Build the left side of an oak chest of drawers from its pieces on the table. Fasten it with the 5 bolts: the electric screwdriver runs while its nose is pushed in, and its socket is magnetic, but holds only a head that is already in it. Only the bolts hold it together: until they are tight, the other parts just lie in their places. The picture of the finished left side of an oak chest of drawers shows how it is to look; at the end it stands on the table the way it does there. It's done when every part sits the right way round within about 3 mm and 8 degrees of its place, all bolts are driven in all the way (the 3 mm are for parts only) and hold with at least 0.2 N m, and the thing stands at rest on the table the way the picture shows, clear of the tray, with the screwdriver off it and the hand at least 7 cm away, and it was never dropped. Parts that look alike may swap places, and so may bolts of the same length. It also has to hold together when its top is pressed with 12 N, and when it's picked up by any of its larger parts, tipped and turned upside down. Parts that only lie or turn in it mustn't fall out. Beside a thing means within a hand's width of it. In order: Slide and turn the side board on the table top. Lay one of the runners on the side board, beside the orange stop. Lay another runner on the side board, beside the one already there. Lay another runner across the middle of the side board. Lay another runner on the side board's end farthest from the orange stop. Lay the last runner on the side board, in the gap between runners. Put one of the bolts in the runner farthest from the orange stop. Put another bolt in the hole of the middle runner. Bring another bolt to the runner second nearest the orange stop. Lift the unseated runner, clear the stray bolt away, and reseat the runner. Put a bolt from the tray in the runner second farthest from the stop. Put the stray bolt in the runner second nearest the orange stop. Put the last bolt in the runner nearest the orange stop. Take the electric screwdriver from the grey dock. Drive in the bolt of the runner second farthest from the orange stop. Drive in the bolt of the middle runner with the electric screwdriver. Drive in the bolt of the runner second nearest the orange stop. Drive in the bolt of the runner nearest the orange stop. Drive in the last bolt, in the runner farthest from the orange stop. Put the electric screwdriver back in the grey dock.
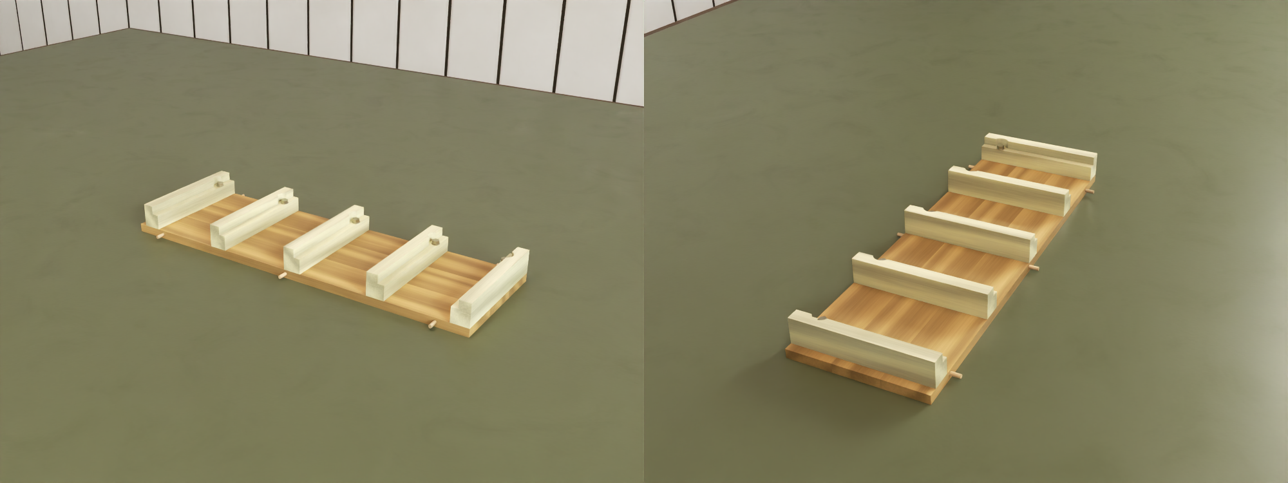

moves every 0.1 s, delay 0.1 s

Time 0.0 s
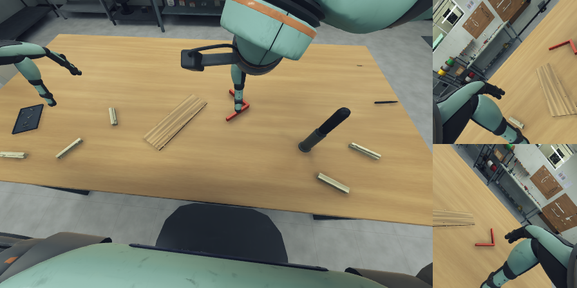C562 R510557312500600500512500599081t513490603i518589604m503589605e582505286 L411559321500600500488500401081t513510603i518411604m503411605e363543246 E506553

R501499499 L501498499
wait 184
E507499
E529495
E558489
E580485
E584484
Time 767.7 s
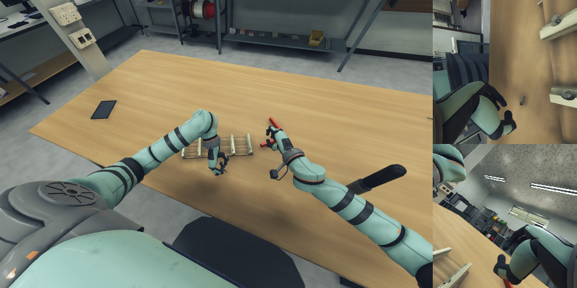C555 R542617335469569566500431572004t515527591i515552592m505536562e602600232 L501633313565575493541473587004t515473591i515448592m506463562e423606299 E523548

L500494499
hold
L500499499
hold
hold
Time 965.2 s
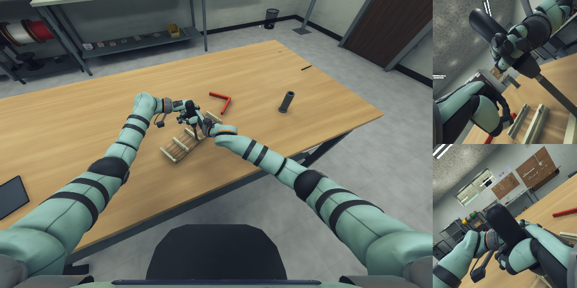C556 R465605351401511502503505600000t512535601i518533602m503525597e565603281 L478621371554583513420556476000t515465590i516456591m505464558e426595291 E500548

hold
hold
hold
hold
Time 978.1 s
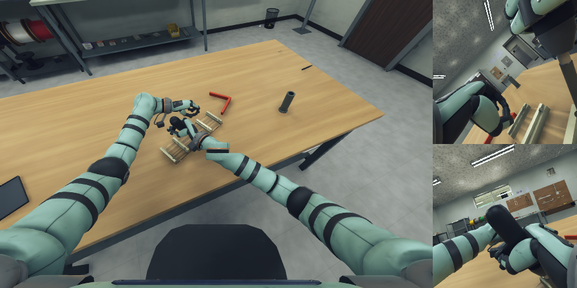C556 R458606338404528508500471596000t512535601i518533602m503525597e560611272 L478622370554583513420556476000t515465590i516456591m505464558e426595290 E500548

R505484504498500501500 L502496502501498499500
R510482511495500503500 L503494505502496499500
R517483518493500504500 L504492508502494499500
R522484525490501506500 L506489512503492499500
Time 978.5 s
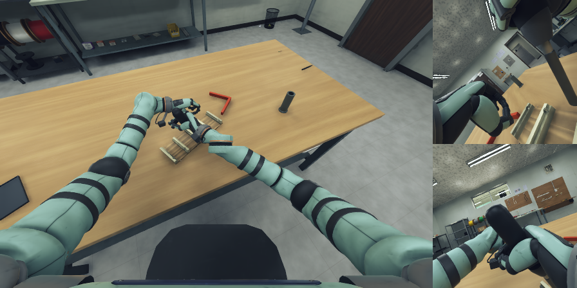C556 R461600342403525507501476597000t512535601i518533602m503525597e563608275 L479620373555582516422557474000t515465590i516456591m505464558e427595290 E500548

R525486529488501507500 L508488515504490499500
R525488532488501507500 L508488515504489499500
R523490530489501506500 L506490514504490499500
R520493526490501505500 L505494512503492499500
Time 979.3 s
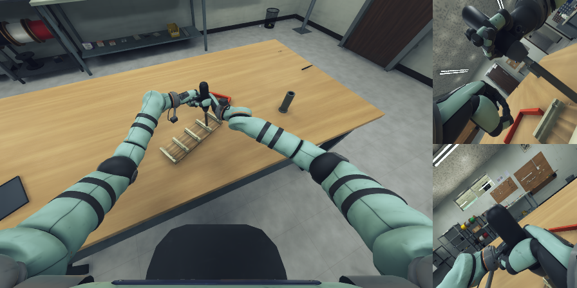C556 R477596363400508504505504600000t512535601i518533602m503525597e574591289 L484618384551579535431562462000t515465590i516456591m505464558e432595290 E500548

R501503499 L501503498
R500500498500501499500
hold
hold
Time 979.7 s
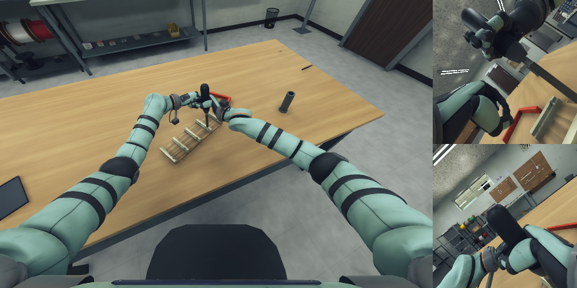C556 R478598363401509505505504600000t512535601i518533602m503525597e574592288 L484619384551578536431562462000t515465590i516456591m505464558e433596290 E500548

hold
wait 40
R500499499
R501501500
R501503500
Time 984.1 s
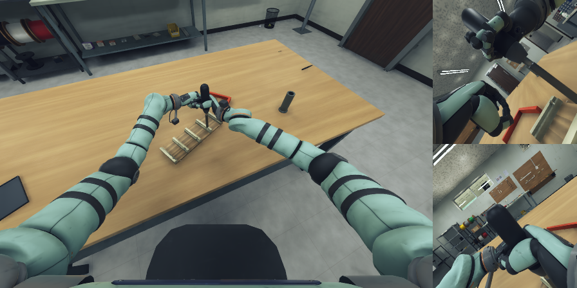C556 R478598364401509505505504600000t512535601i517532601m503525597e574592288 L484619384551579536431562462000t515465590i516456591m505464558e433596290 E500548

R501504499
R500503499
R500501499
R500500499
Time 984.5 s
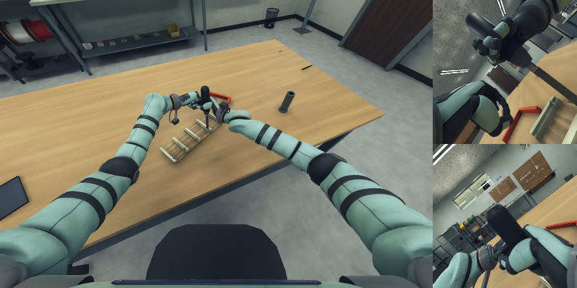C556 R478600364401509505505504600000t512535601i517532601m503525597e573593288 L484619384551579535431562462000t515465590i516456591m505464558e433596290 E500548

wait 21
Rt512518491
hold
hold
hold
hold
hold
Rt511518492
hold
hold
hold
hold
hold
hold
hold
hold
hold
Rt512518491
hold
hold
hold
hold
hold
R501499498i490479482
R501500498
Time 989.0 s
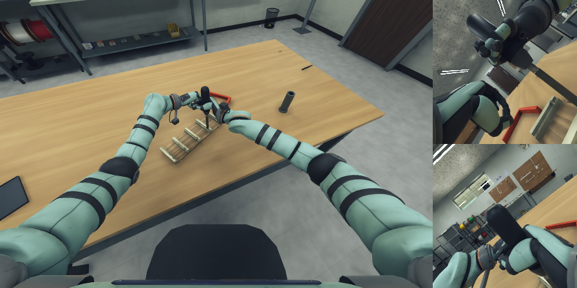C556 R478601364401509505506504600000t512535600i517532601m503525597e573593288 L484619384551579535431562462000t515465590i516456591m505464558e433596290 E500548

R500500498
R499500498i490480483
R500500499
R500502499
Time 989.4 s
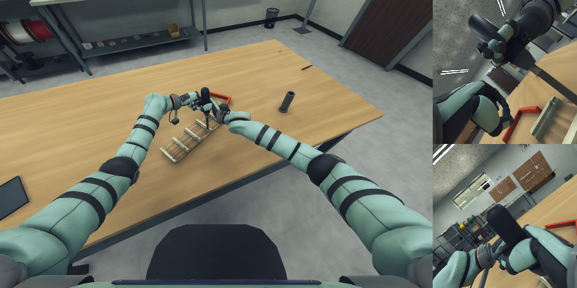C556 R478602364401509505506504600000t512535600i517532601m503525597e573593288 L484619384551579536431562462000t515465590i516456591m505464558e433596290 E500548

R500502499
R500503499i490479483
R500503499
R500503499t511517492
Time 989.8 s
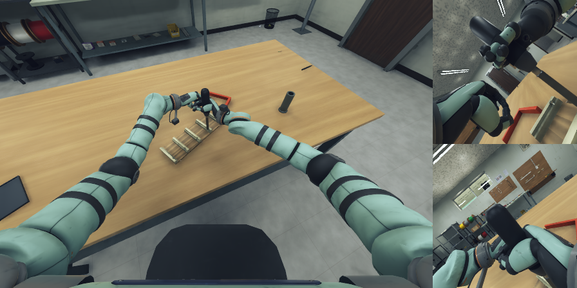C556 R478603364401510505505504600000t512535600i518533602m503525597e572593288 L484619385551578536431562462000t515465590i516456591m505464558e433596291 E500548

R501503499
hold
R501503499
hold
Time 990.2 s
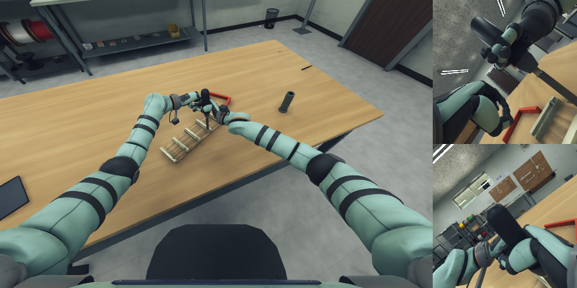C556 R478604364401510505505504600000t512535600i518533602m503525597e573593288 L484619385551578536431562462000t515465590i516456591m505464558e433596291 E500548

hold
R500502499
hold
hold
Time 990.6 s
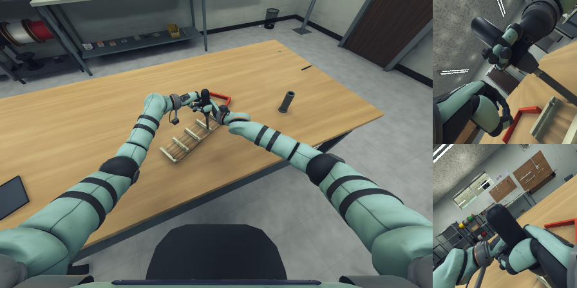C556 R478604364401510505505504600000t512535600i518533602m503525597e572593289 L484619385551578536431562462000t515465590i516456591m505464558e433596291 E500548

R501503499
hold
hold
hold
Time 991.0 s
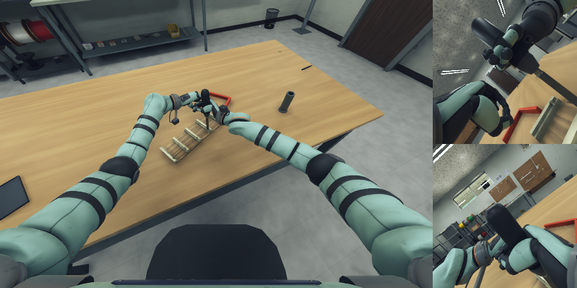C556 R478604365401510505505504600000t512535600i518533602m503525597e572593289 L484619385551578536431562462000t515465590i516456591m505464558e433596291 E500548

hold
R500503498
hold
hold
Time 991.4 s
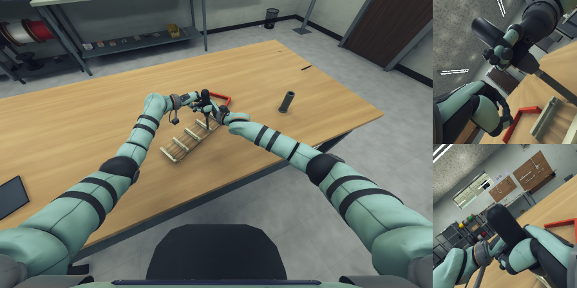C556 R478604364401510505505504600000t512535600i518533602m503525597e572593288 L484619385551578536431562462000t515465590i516456591m505464558e433596291 E500548

hold
hold
R500503499
hold
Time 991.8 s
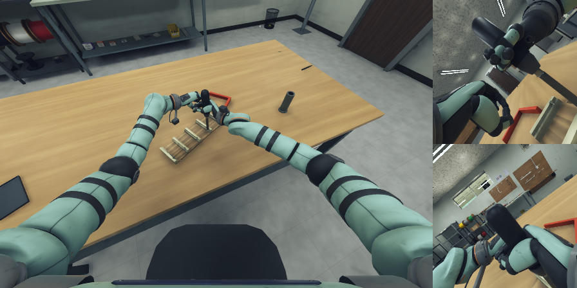C556 R478604364401510505505504600000t512535600i518533602m503525597e572593288 L484619385551578536431562462000t515465590i516456591m505464558e433596291 E500548

hold
R501503499
hold
R500504499
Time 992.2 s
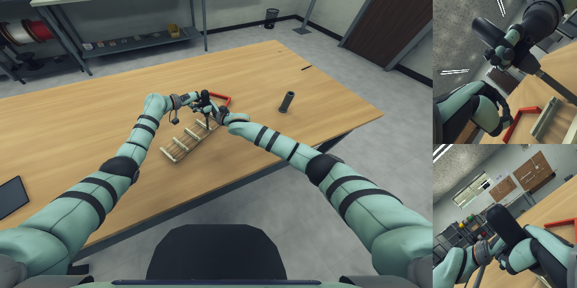C556 R478604364401511505505504600000t512535600i518533602m503525597e572593288 L484619385551578536431562462000t515465590i516456591m505464558e433596291 E500548

hold
hold
R501504500
hold
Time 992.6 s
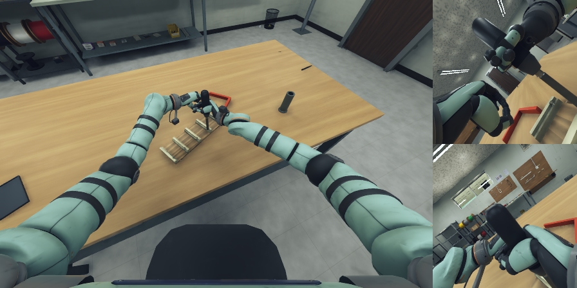C556 R478605365401511505505504600000t512535600i518533602m503525597e572593289 L484619385551578536431562462000t515465590i516456591m505464558e433596291 E500548

hold
hold
R500504499
hold
